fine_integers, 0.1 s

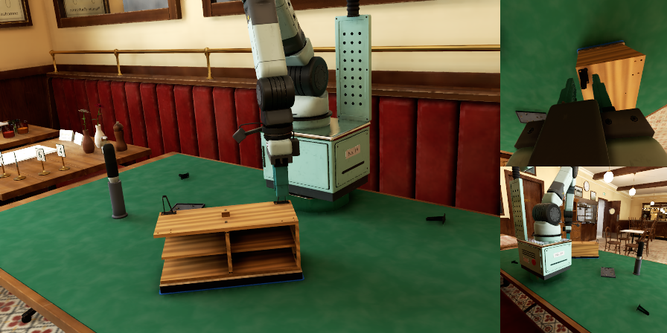R 333 140 173, 0 0 -100, 70 72 0, 32. Camera 1178 846 573, -69 -66 -30, -67 74 -8
33286,13996,17341,-11794,-29087,41,3165

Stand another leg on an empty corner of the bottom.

33285,13995,17641,-11796,-29088,43,3165
